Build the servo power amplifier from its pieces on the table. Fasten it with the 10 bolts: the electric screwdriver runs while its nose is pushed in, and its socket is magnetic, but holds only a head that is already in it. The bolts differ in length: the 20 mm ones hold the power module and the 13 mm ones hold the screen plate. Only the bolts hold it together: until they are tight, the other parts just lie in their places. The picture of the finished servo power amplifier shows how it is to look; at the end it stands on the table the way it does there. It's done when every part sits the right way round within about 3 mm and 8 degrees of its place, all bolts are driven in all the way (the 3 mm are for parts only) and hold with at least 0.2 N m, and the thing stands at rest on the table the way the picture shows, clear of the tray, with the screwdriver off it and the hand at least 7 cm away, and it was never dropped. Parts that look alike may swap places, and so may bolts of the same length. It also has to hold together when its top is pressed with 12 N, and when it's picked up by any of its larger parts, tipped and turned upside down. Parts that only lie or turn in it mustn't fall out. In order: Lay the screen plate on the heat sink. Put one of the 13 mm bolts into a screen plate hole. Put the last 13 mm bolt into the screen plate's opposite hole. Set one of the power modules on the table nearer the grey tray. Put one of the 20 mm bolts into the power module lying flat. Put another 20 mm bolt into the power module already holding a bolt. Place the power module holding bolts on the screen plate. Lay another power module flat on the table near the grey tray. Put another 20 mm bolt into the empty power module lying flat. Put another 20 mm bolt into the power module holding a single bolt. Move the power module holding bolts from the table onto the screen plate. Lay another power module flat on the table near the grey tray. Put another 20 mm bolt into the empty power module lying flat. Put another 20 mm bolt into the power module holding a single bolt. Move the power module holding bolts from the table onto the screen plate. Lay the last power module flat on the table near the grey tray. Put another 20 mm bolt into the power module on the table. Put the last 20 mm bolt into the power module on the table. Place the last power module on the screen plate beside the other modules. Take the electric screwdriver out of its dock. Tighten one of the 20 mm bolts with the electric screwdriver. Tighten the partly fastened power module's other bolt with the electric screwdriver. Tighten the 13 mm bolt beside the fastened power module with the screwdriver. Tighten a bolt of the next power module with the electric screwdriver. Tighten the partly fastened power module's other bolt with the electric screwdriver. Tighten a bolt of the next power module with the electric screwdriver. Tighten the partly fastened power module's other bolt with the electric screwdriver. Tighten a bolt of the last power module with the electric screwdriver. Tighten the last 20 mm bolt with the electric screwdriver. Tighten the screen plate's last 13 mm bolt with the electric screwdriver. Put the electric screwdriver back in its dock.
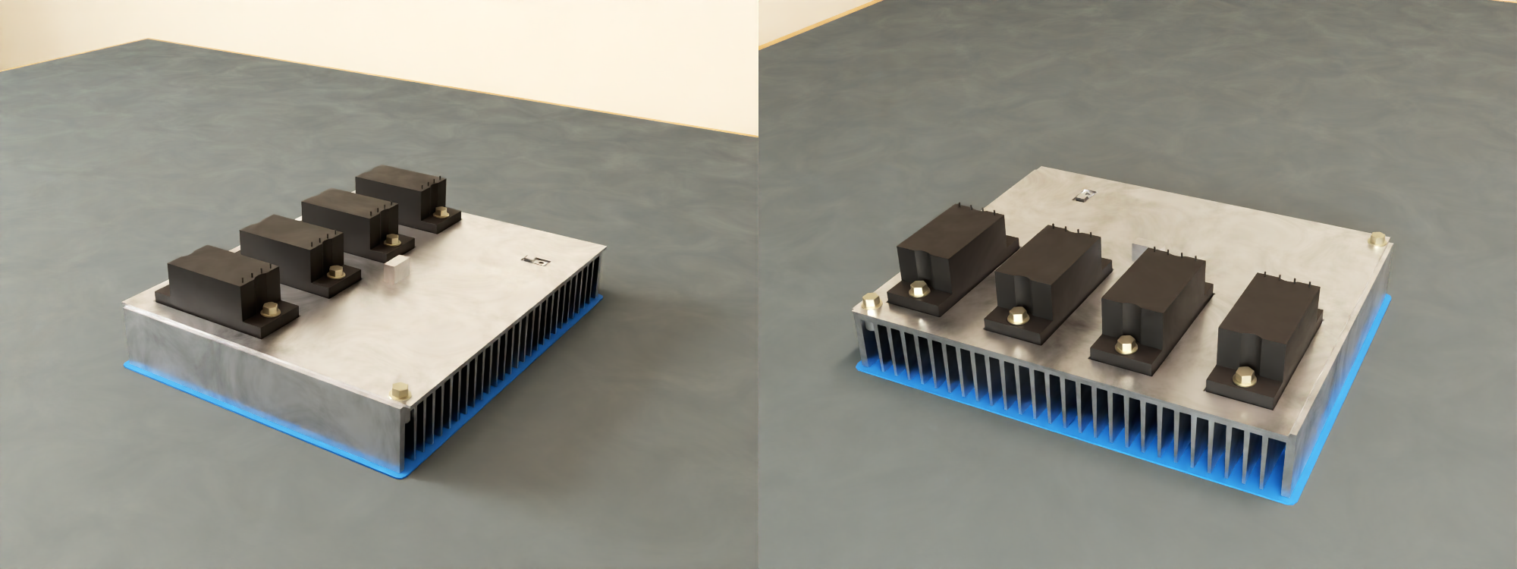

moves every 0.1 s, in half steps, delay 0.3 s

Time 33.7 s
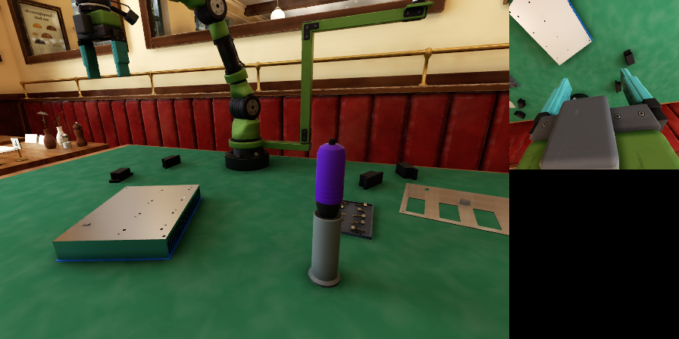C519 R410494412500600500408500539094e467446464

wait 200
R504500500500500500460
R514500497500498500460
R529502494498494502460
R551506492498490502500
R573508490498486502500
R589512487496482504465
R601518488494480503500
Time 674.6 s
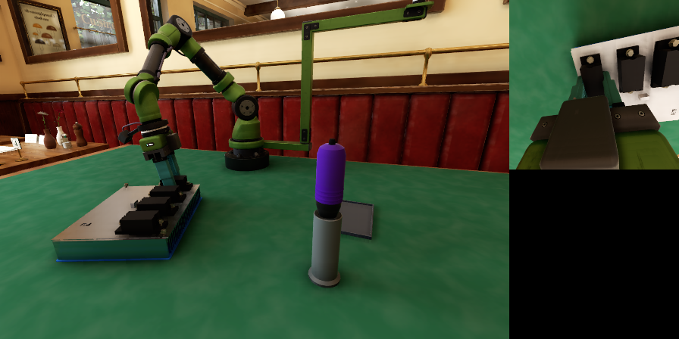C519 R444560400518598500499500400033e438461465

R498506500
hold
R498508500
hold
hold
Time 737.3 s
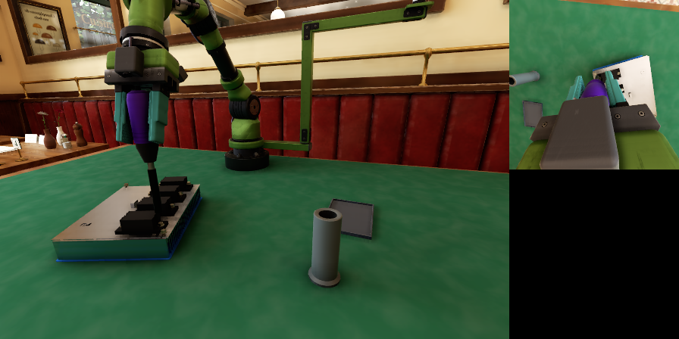C519 R455521344495593463401499512041e463457443

R502516500
R500514502
R500512502
R500508500
hold
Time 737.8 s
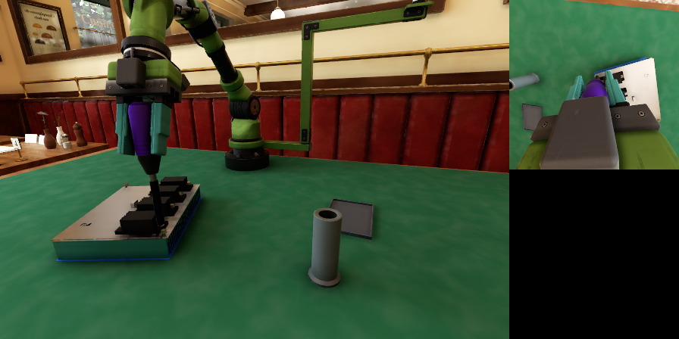C519 R456525342495593464401499512041e463459439

R500500500
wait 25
R502500500
R502502500
R502502500
R502502500
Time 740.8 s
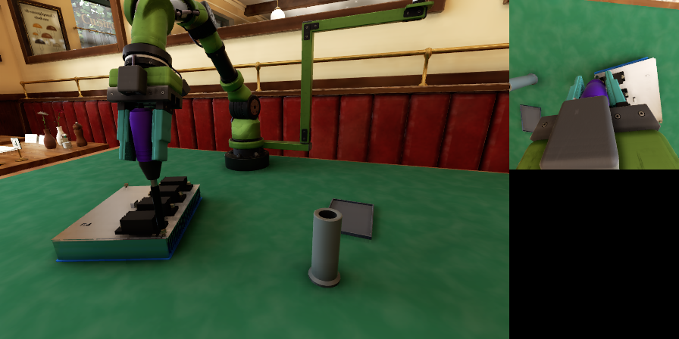C519 R456527342495593464401499512041e463460439

R502502500
R500504500
R500504500
R500504502
R500508502
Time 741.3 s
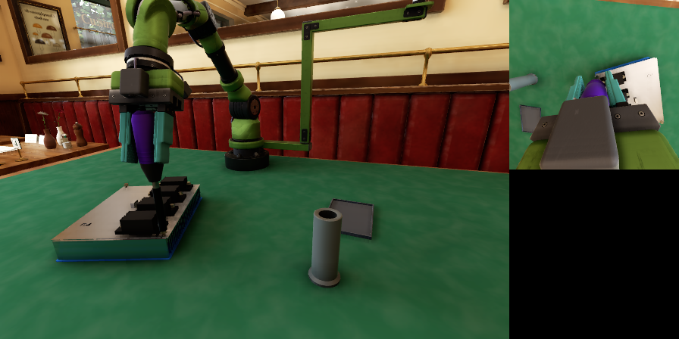C519 R457528342495593464401499512041e463460439

R500510500
hold
R500508500
R502510500
hold
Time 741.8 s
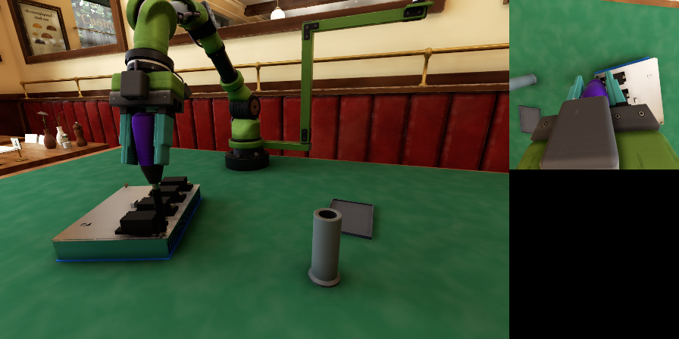C519 R457529342495593464401499512041e463460439

R500508498
R498508498
hold
hold
hold
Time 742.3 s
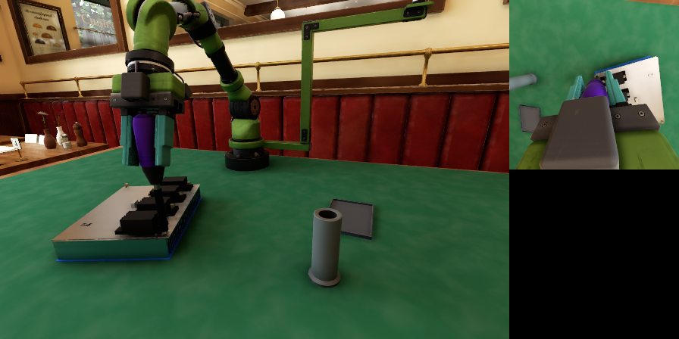C519 R457529342495593465401499512041e463460438

hold
hold
hold
hold
R498508498
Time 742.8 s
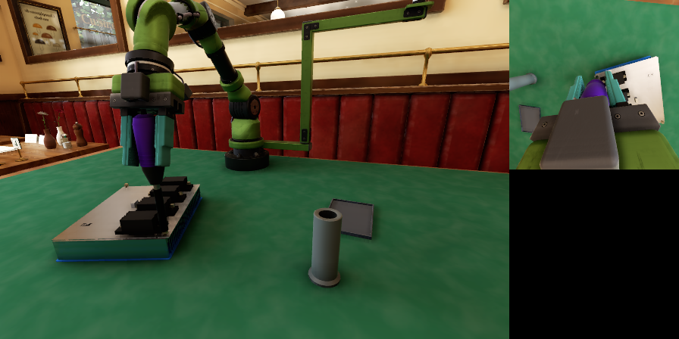C519 R457529342495593465401499512041e463460438

R498510498
R498512498
R498514498
R500514498
R500516498
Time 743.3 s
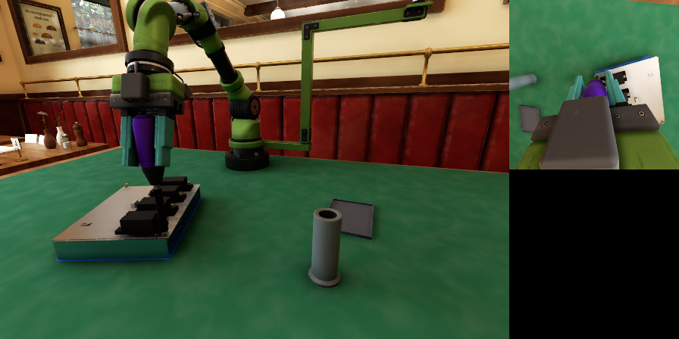C519 R457530342495593465401499512041e463460438

R498516498
hold
hold
hold
R498518498
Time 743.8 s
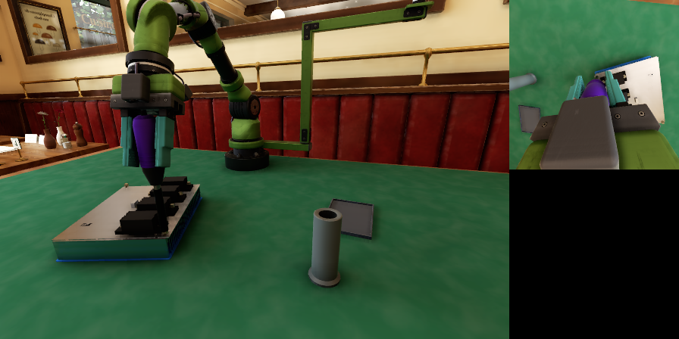C519 R457530342495593465401499512041e463460438

hold
hold
R498520500
hold
R498520498
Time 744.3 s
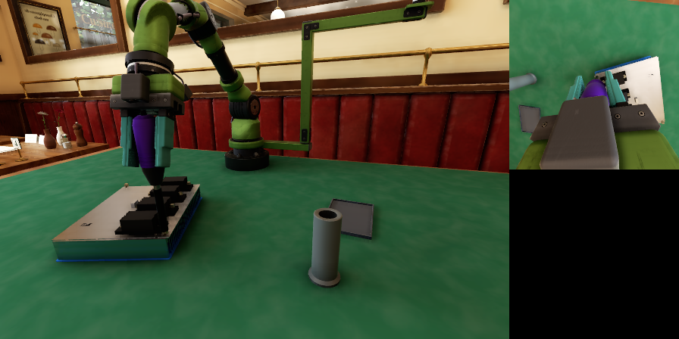C519 R457530342495593465401499512041e463460438

hold
hold
R498522498
hold
hold
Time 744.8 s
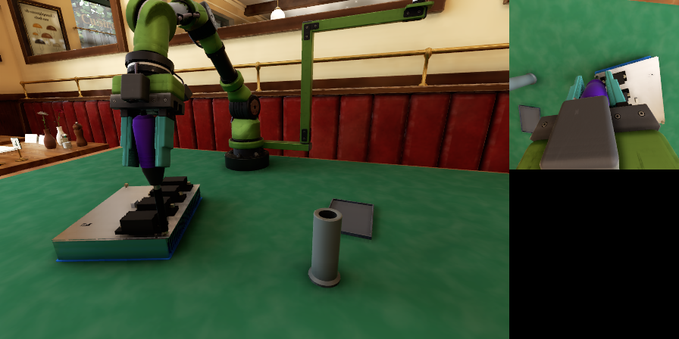C519 R457530342495593465401499512041e463460438

hold
hold
R498524498
hold
hold
hold
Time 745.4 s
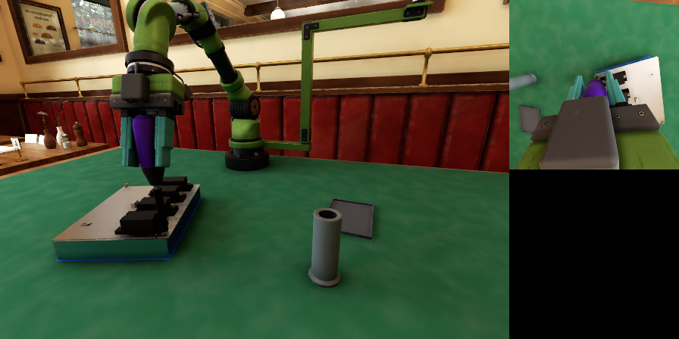C519 R457530342495593465401499512041e463460438

hold
hold
hold
hold
hold
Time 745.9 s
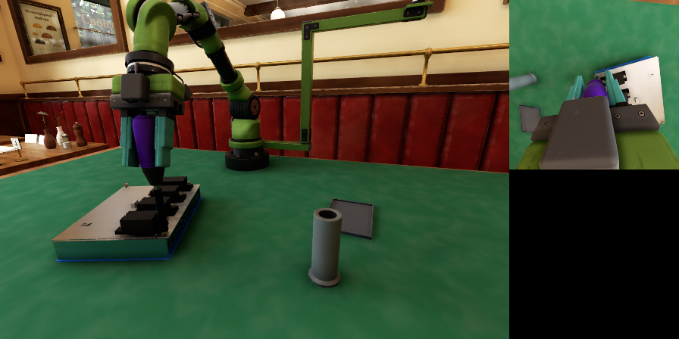C519 R457530342495593465401499512041e463460438

hold
hold
hold
hold
hold
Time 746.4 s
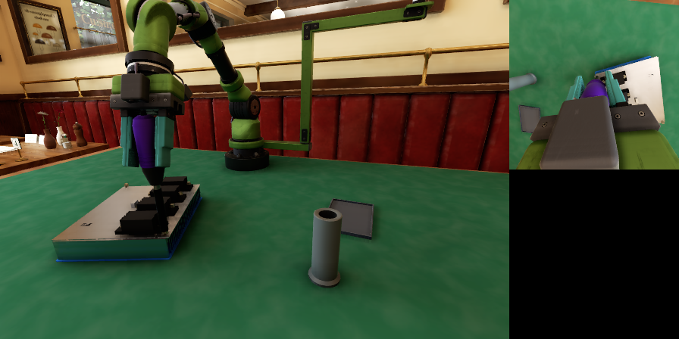C519 R457530342495593465401499512041e463460438

R498522500
R498518500
R498512500
R498502500
R498490498
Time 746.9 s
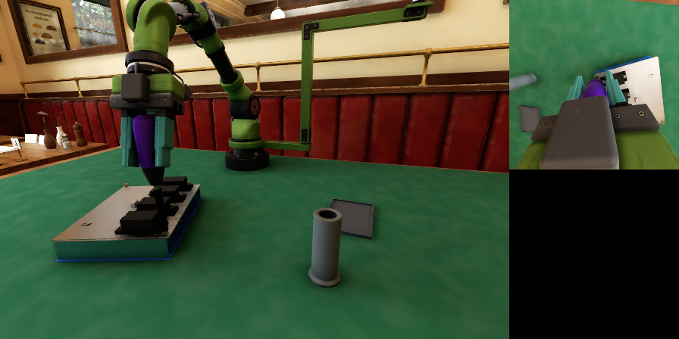C519 R457530342495593465401499512041e463460438

R500480498
R500472498
R502464500
R502466500
R502472500
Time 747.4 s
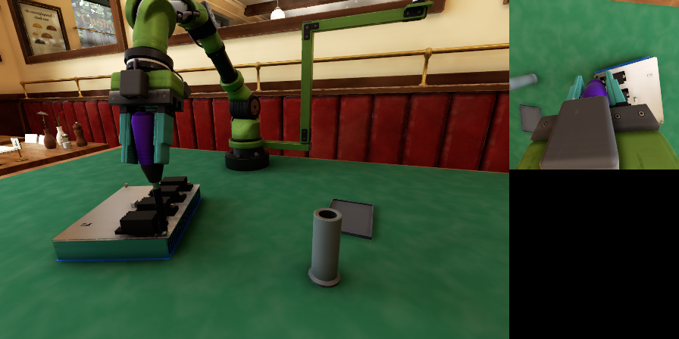C519 R457528342495593464401499512041e463460439

R500480500
R500488500
hold
hold
hold
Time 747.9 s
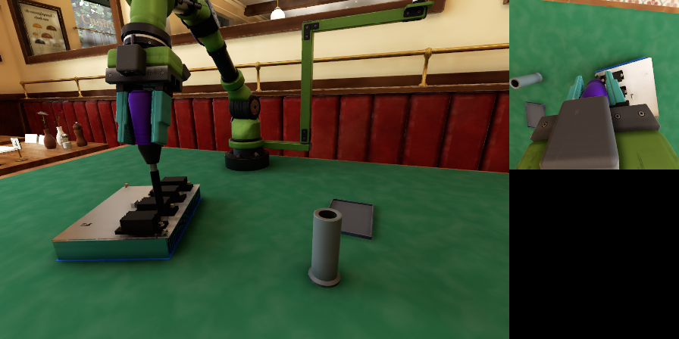C519 R457520342495593464401499512041e464458440

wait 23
R498500502
R498506504498498498500
R496514504
R496518502
R498520500
R500518500
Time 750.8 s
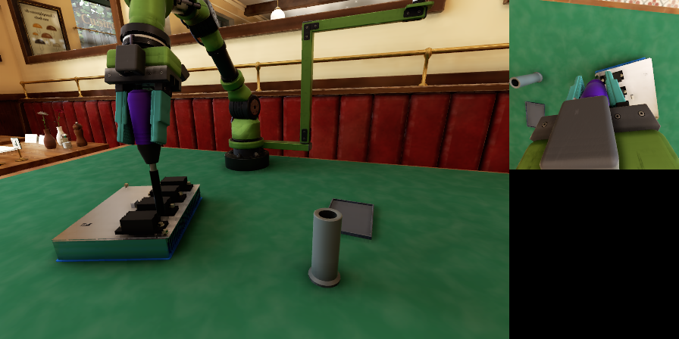C519 R457521342496593463401500511041e464458440

R500516502
R500512502
R500508500
R500504500
R500500500
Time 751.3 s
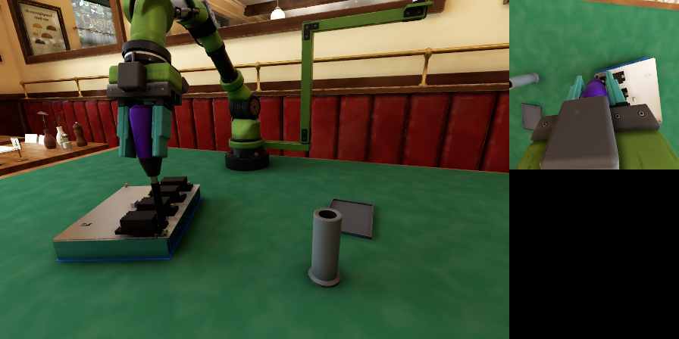C519 R456526342496593463401500511041e463459440

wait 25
R500500500
hold
R502502500
R502504500
R500506500
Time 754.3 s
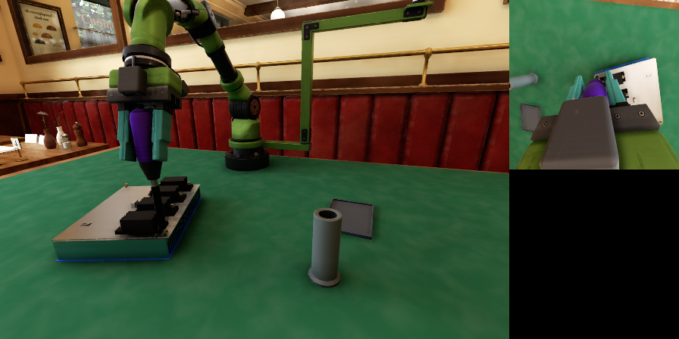C519 R456527342496593463401500511041e463459440

R500506500
R500506502
R500508502
R500508500
R500508500
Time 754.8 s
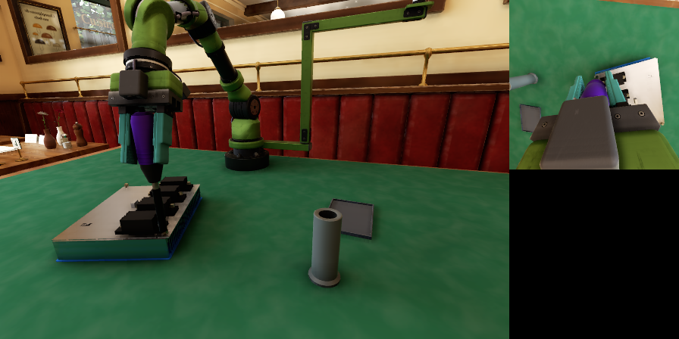C519 R456529342496593463401500511041e463459439

R500510500
hold
hold
R500508500
hold
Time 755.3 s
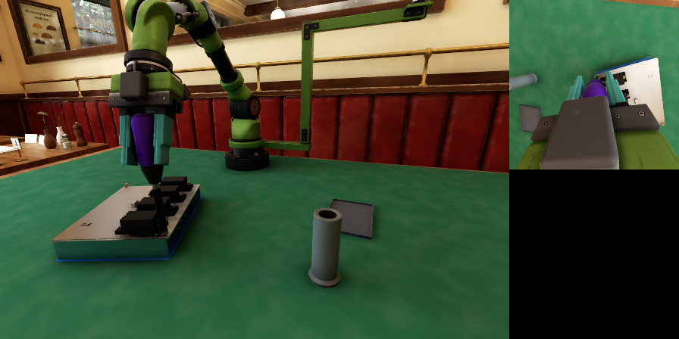C519 R456529342496593463401500511041e463459439

hold
hold
hold
hold
hold
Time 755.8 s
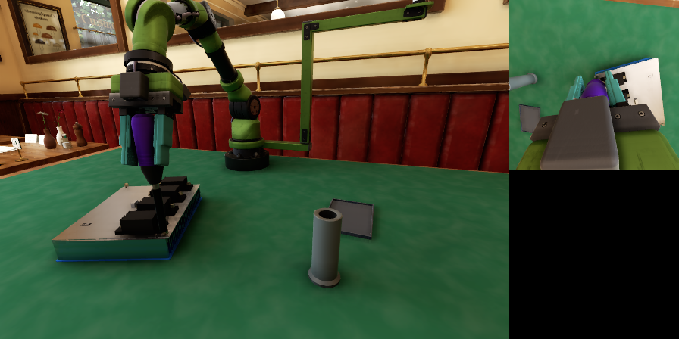C519 R456529342496593463401500511041e463459439

hold
R502508500
R504508500
R506508498
R506508498
R506508498
R506508500e490502503
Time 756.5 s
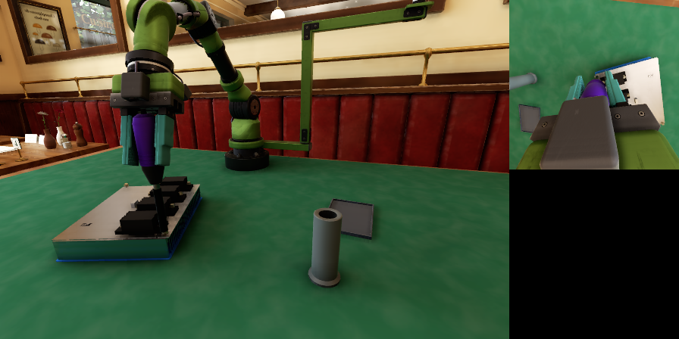C519 R457529342496593463401500511041e463459439

R504508502
R502508504
R500506506
R498508506
R496508506
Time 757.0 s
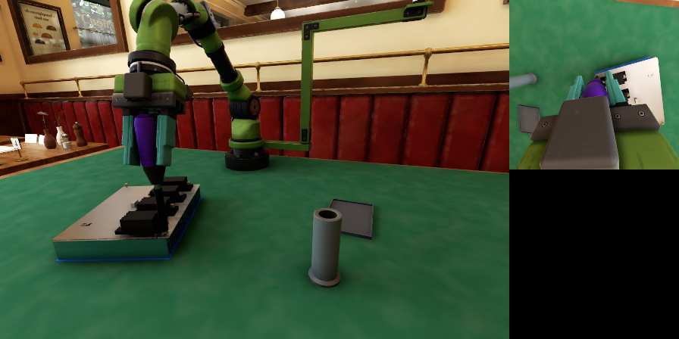C519 R457529342495593463401499511041e462459440

R494508503
R494508503
R492508501
R492508499
R492508497
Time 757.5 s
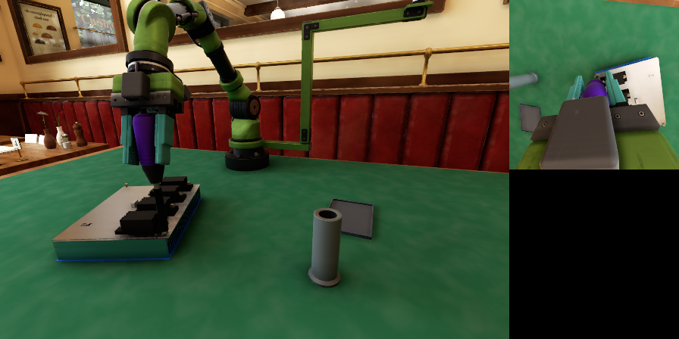C519 R457529343497592462401501511041e461459441

R492508495
R495508494
R497506494
R497506494
R498506494
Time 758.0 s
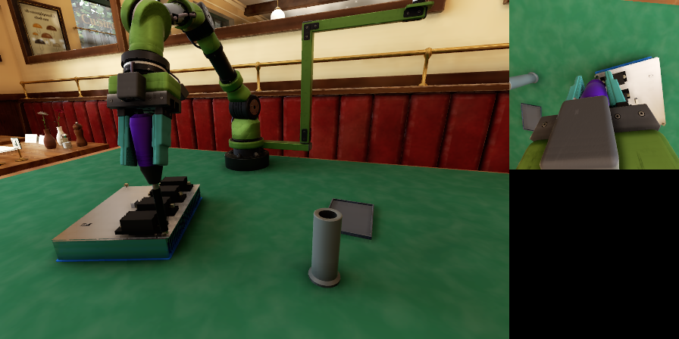C519 R456529342498593464401502511041e461460439

R500508494
R502508494
R504506496
hold
R502506498
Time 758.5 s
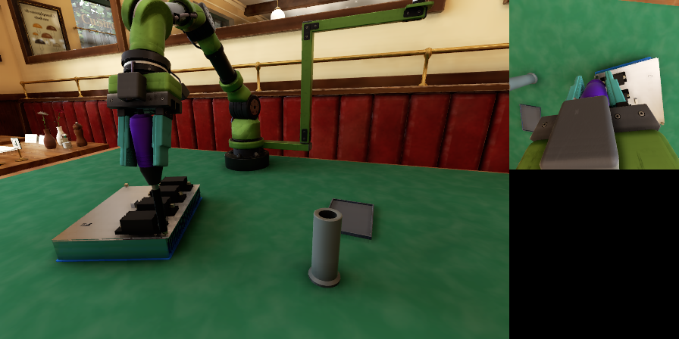C519 R456529341497593465401500511041e461461438

R502508500
R500508502
R498508502
R498508502
hold
